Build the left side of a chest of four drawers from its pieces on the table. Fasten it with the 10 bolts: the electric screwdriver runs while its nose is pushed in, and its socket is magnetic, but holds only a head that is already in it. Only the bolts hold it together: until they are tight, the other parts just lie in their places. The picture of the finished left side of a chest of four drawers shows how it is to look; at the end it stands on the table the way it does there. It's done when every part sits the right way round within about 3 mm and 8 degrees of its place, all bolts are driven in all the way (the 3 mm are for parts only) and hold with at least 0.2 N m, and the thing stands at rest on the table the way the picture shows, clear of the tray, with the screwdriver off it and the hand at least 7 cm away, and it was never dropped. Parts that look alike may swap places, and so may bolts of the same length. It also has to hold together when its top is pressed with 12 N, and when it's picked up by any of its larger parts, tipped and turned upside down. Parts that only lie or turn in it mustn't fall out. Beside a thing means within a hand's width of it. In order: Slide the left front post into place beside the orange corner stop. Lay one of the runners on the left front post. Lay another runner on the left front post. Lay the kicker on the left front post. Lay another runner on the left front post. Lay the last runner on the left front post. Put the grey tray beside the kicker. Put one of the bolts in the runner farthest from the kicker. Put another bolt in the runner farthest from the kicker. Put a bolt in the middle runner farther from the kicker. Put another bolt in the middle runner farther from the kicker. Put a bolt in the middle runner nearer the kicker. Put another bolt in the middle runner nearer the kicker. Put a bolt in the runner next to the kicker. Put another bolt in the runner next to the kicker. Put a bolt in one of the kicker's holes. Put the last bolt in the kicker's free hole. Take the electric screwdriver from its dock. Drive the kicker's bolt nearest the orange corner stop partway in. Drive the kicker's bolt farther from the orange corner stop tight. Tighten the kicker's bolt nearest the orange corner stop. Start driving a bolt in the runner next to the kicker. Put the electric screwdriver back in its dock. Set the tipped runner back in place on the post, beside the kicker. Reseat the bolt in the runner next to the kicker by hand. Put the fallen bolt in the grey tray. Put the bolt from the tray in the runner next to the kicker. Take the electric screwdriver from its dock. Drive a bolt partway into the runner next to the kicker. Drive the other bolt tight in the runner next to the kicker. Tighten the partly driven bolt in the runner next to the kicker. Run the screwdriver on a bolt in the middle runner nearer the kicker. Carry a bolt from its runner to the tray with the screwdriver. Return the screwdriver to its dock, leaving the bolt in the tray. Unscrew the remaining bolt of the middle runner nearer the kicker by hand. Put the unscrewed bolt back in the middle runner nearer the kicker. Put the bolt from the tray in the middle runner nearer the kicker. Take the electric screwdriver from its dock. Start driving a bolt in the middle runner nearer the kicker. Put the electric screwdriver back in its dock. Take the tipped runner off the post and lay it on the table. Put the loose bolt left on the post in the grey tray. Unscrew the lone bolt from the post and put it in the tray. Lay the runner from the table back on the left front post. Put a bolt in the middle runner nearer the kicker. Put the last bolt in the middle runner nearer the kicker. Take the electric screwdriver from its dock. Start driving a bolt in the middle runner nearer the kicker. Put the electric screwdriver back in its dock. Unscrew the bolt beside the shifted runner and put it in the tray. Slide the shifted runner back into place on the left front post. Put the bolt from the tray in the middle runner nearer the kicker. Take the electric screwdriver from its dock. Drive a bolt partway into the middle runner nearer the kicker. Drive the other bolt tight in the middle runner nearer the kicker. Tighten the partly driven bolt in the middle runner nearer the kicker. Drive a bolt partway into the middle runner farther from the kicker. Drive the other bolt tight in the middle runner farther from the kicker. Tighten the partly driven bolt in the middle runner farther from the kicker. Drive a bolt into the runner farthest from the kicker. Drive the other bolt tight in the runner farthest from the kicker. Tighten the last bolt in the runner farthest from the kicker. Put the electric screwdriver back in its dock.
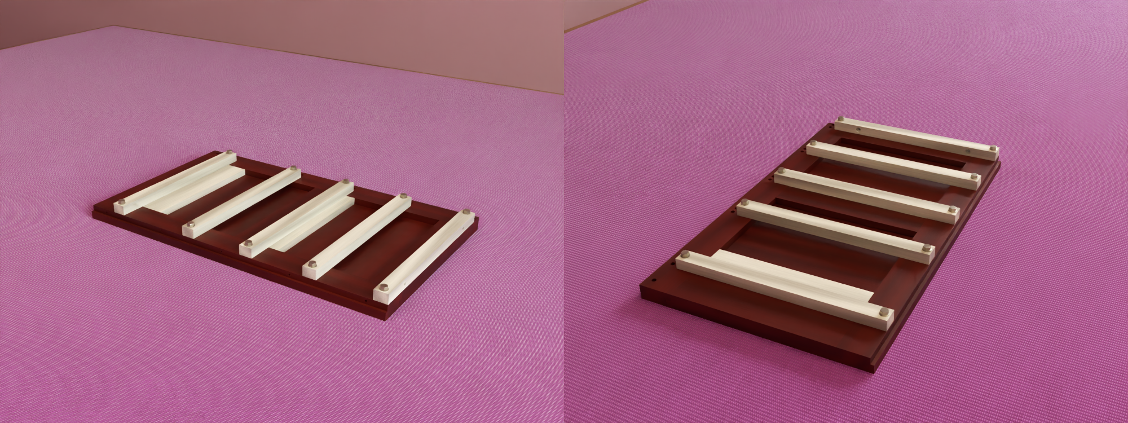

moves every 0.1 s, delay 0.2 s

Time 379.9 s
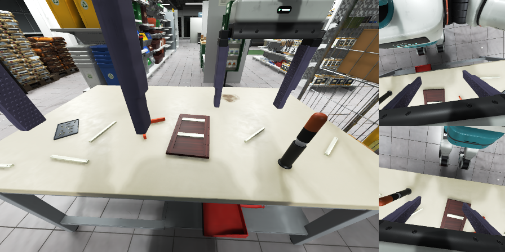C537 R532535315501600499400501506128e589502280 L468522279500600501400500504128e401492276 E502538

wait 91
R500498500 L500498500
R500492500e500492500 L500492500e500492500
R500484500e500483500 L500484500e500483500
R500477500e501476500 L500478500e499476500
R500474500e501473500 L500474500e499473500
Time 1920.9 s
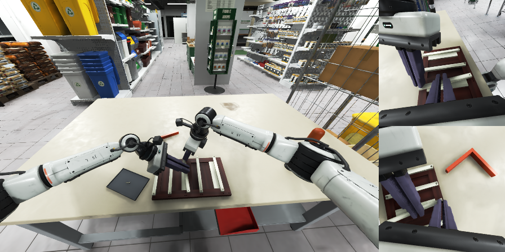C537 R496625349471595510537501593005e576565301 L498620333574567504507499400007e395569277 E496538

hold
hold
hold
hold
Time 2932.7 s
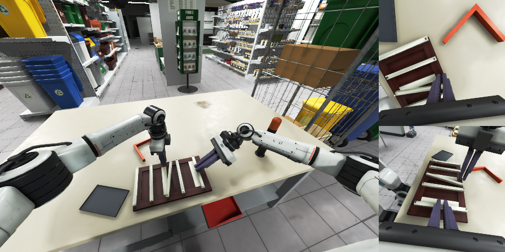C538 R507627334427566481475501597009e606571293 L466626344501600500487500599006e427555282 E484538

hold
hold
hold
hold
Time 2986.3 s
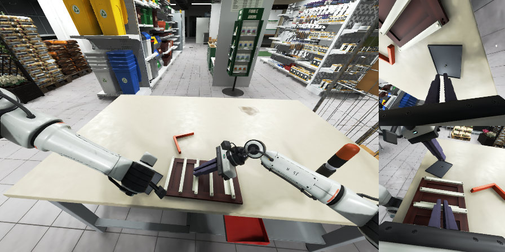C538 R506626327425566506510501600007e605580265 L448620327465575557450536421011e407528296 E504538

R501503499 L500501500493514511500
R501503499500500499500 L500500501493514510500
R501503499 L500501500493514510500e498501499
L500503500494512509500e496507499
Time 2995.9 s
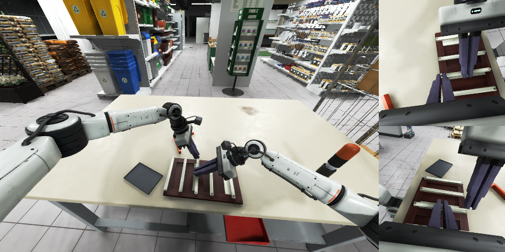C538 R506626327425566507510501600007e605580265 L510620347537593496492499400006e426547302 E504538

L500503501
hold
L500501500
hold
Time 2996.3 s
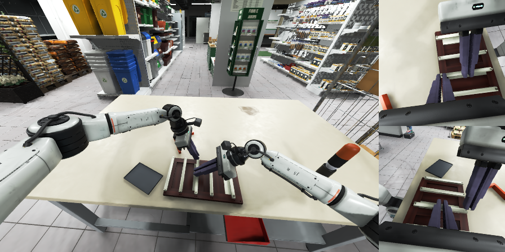C538 R506626327425566507510501600007e605580265 L510622348537593496492499400006e426548302 E504538

hold
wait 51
L500502501
L501505501
L501505501
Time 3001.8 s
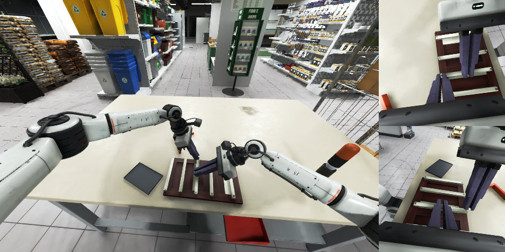C538 R506626327425566507510501600007e605580265 L510622348537593496492499400006e426548302 E504538

L500503500
L500502500
L500503500
hold
L501503501
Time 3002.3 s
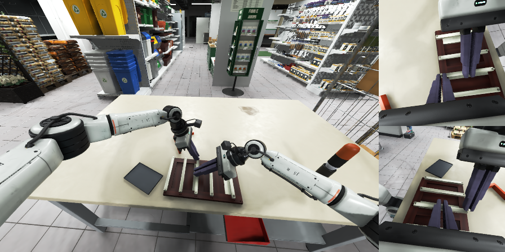C538 R506626327425566507510501600007e605580265 L510623348538593496492499400006e427549302 E504538

L501503500
L501504499
hold
L501504500499500498500
L501504500499500494500
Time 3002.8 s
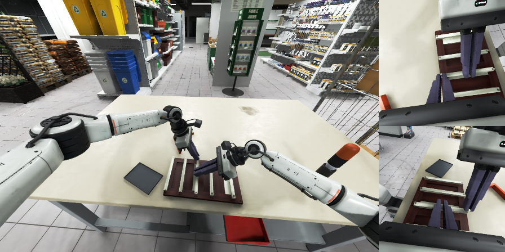C538 R506626327425566507510501600007e605580265 L510623348538593497492499400006e427549302 E504538

L500503500499500491500
L500503500499500488500
L500501500499500487500
L500501500498500486500
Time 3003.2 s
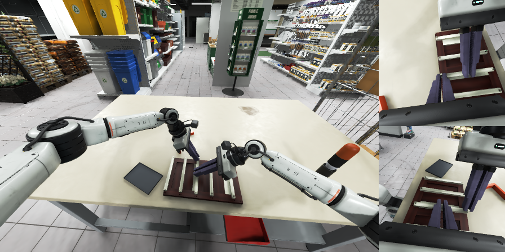C538 R506626327425566507510501600007e605580265 L510624348545589495492499400006e423552301 E504538

L499501501498500487500
L499502501499500490500
L499502501500500493500
hold
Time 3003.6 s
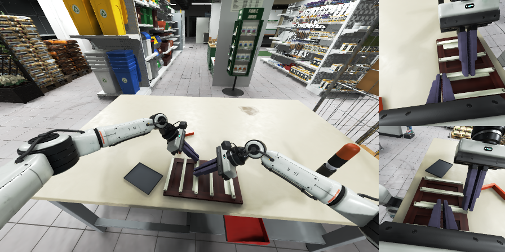C538 R506626327425566507510501600007e605580265 L509624348562578494492498400006e417559297 E504538

hold
hold
hold
hold
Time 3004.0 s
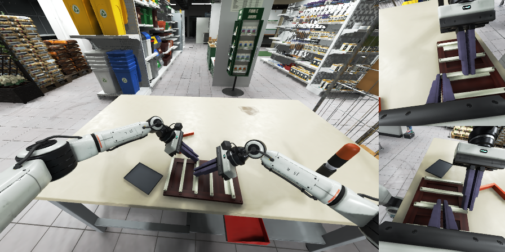C538 R506626327425566507510501600007e605580265 L509625348567574493492499400006e415562296 E504538

hold
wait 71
E497500
E479500
E452500
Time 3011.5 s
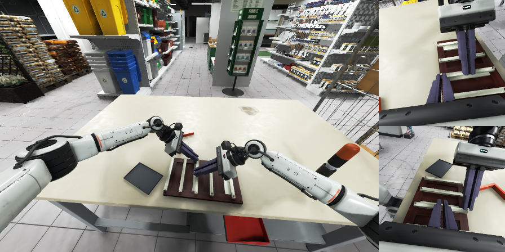C538 R506626327425566507510501600007e605580265 L509625348566574493492499400006e415562296 E504538

E429500
E426500
E446500
hold
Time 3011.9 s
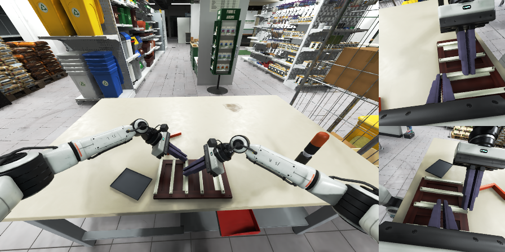C538 R496628329425566498498501600007e601582279 L496627350567574501503499400006e409564288 E495538

hold
hold
hold
hold
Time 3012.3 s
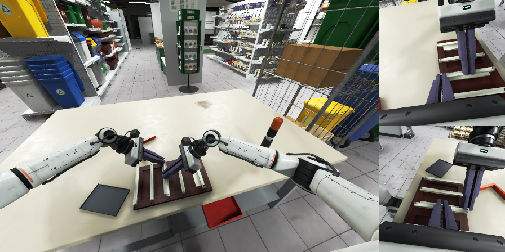C538 R471626326427566482476501597007e585581300 L467625346565574516525499403006e396563266 E484538

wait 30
L500500500500500500514
L500500500500500500505
hold
hold
hold
hold
R501500500 L500499500
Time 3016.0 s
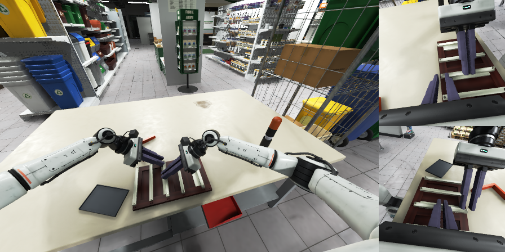C538 R471626325427566481476501597007e584581301 L466625346565574516526499403011e396563266 E484538

R502491500 L497492500
R505479501500500500540 L492484498
R514469503500501500540 L485476496
R525466506500503500540 L478473494
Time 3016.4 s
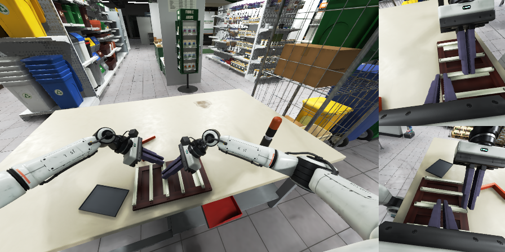C538 R471625325428566481476501597007e585580301 L465624346565574516526499403011e395562265 E484538

R533465508500504500540 L476474494
R538466509500504500540 L478479494
R539467509500504501525 L485485496
R539468510500504501500 L491491497
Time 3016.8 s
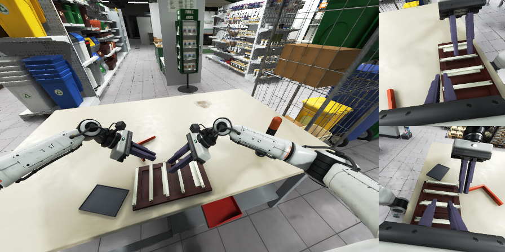C538 R481611328427566484480501598045e594573300 L457613344565575517526499403011e388557261 E484538

R540468509499504500500 L496496499
R540468510499504500500 L499499500
R539468510500504500500
R539468510500504500500
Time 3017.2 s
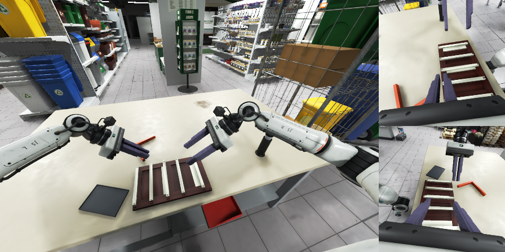C538 R498596332426566489487501599070e607565295 L452608343565574516526499403011e386555259 E484538

R539468510500504500500 L500500500
R539468510499504501500
R539468509499504501500
R540468509500504500500
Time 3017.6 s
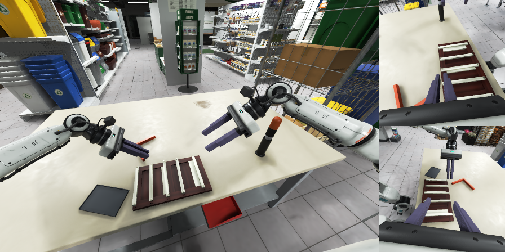C538 R516582336425566495493500600070e617556288 L452608343565574516526499403011e386555259 E484538

R541469509500504500500
R542474510500504500500
R544483511500504500500
R546491512500505500500
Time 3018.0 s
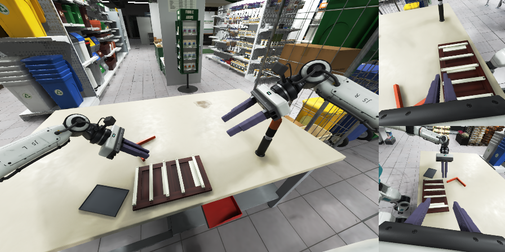C538 R533568340424565499500501600070e623548281 L452608343565574516526499403011e386555259 E484538

R549497512500506500500
R550500512500506500500
R550501512499505500500
R550500513499505500500
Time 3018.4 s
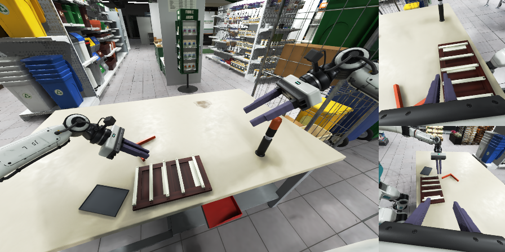C538 R554563345424565505507500600070e628543274 L452608343565574516526499403011e386555259 E484538

R551500514500506500500
R552500513500506500500
R551500512500506500500
R550500513500506499500
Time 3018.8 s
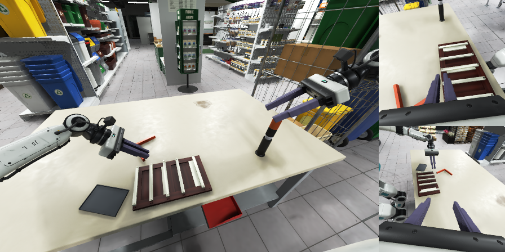C538 R576562351424564511516501599070e629541271 L452608343565574516526499403011e386555259 E484538

R551501513500506499500
R546507512500505499500
R530523508500503500500
R512536506
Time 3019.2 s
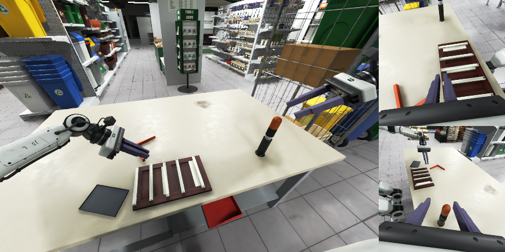C538 R599562356425563518524501597070e627543276 L452608343565574516526499403011e386555259 E484538

R496537505500501499500
R487530505e505501490
R485520504
R488512504
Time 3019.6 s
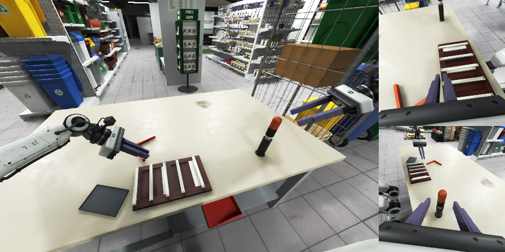C538 R605575359425563520527501596070e626545277 L452608343565574516526499403011e386555259 E484538

hold
hold
hold
R500500500
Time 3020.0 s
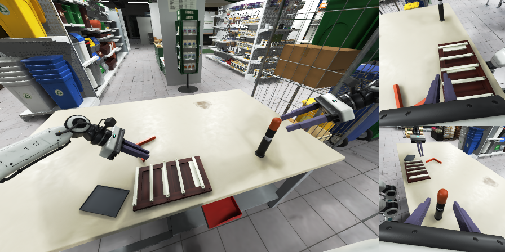C538 R601582360425563521527501596070e627546275 L452609343565574516526499403011e386555259 E484538

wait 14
R497503500
R491509502
R485514504500500499500
R480518506
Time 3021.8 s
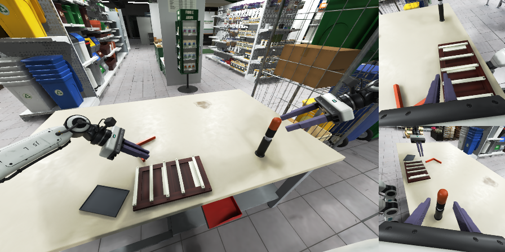C538 R600582360425563521527501596070e627546275 L452609343565574516526499403011e386555259 E484538

R480519506
R483516505
R486512504
R488510503
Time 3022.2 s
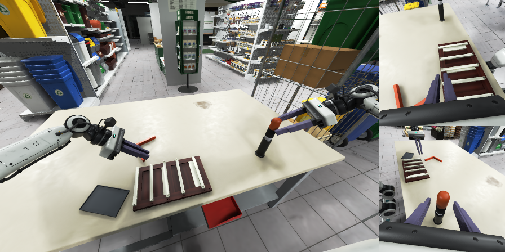C538 R592589362426564520527501596070e627548275 L452609343565574516526499403011e386555259 E484538

R492507502
R497503501
hold
R500500500500500500460
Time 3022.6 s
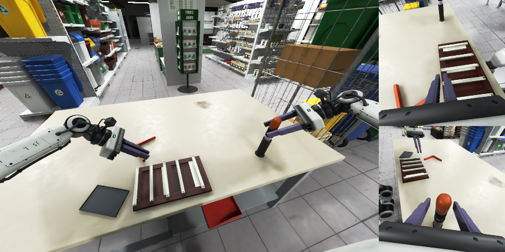C538 R587594364426564521527501596070e626550275 L452609343565574516526499403011e386555259 E484538

R500500500500500500460
R500500500500500500460
R500500500500500500460
R500500500500500500460
R500500500500500500490
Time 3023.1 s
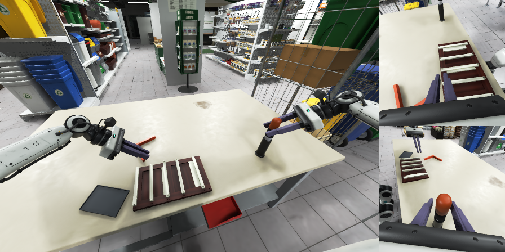C538 R587594364426564521527501596043e626550275 L452609343565574516526499403011e386555259 E484538

R500500500500500500490
R500500500500500500490
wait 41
E512500
E532500
E548500
E546500
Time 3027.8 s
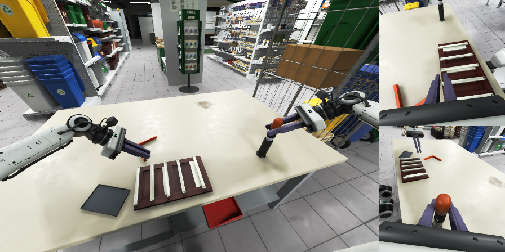C538 R588594363426564521528500596036e627550274 L453609343565574515525499403011e386555260 E485538

hold
hold
hold
hold
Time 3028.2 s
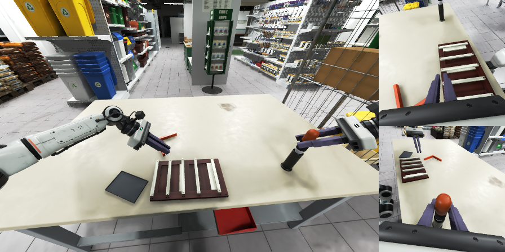C538 R613596345431564534545500589036e635551251 L477611349567574504507499400011e396557280 E495538

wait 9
R500499500
R500495500
R500489500
R500480500
R500473500
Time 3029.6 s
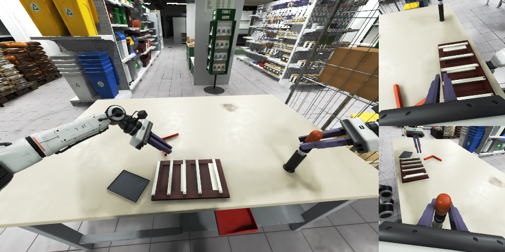C538 R615595343432564535546501589036e635551248 L479611349567574503505499400011e397557281 E496538

R500467500
R500464500
R500463500
R500464500
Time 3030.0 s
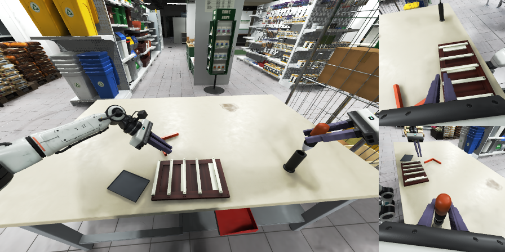C538 R615585343432564535546501589036e636549249 L479611349567574503505499400011e397557281 E496538

R500467500
R500471500 L502501498500500500503
R498475500 L507504492500500499500
R493480498500499500500 L513509485500500498500
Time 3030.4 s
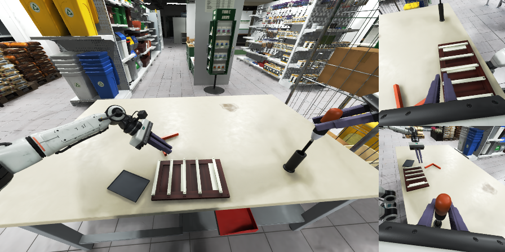C538 R615570343432564535546501589036e635548252 L479611349567574503505499400011e397557281 E496538

R482485495500497500500 L521513477500500497500
R469491492500495500500 L526516472500500496503
R459499489500493500500 L528516469500500495495
R453505487500492501500 L526516471500500495500
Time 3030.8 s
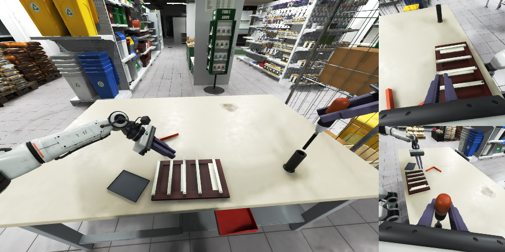C538 R611561342431564534545501590036e634547254 L484614343569573503505499400014e395559279 E496538

R451508486500491501500 L520515479
R451508485500491501500 L512514488500500498504
R451507485500492501500 L506513494
R451507485500492500500 L501511498
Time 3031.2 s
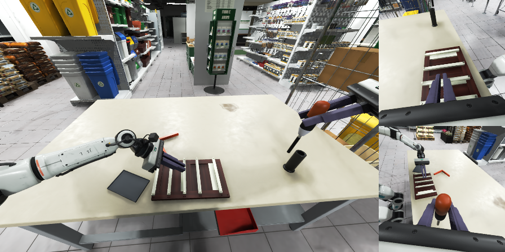C538 R592563337428564526534501594036e636547250 L495621332573569503506498400008e394565276 E496538

R451507485500491500500e499503505 L500507500
R451508486500491501500 L500504500
R451508487500492501500 L500502499
R451508487500492500500 L499503499
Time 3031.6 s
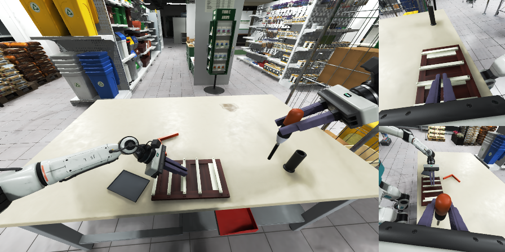C538 R570566330425565516522501598036e635547250 L497626331574568503506498400008e395568276 E496538

R451508487500492500500
R452508486500492501500
R452508486500492501500
R452507486500492500500
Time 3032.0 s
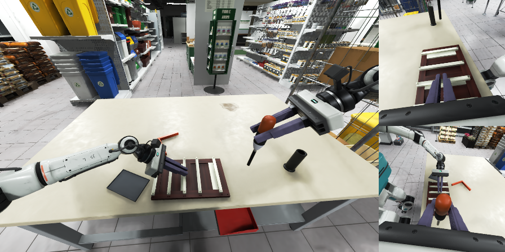C538 R549569325424565507510501599036e632551258 L497625331574567503506499400008e395567276 E496538

R452506486500492500500
R452506486500492501500
R453507486500492501500
R453507486500492500500
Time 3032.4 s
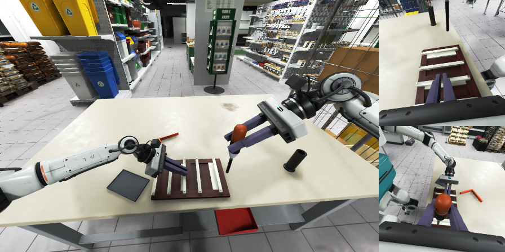C538 R528573318423564498498501600036e626557268 L497625331574567503506499400008e395567276 E496538

R453507487500492500500
R454507487500492501500
R457508488500493501500
R464510490500494500500
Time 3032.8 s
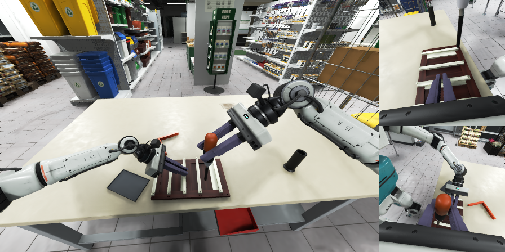C538 R507576312424564488485501599036e614563281 L497625331574567503506499400008e395567276 E496538

R477512494500496500500
R488514497500498500500
R495514499
R499512500
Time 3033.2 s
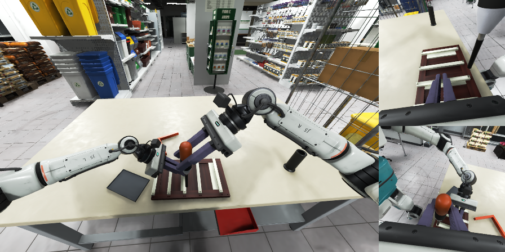C538 R492581308426564481476501597036e603566289 L497625331574567503506498400008e395567276 E496538

R501507500
R501503500
R500501500
R500501500
